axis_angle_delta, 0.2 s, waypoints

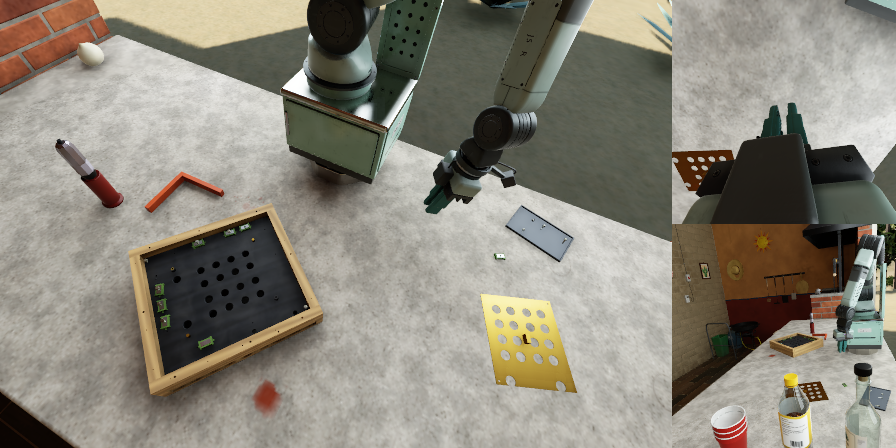R 123 277 106, 11 -19 -97, -89 -46 -1, 12. Camera 604 231 644, -51 -19 -84, -44 89 6

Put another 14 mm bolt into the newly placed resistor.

position: -2.3 4.8 -0.3; rotation: -0.16 -0.07 0.98 8.1
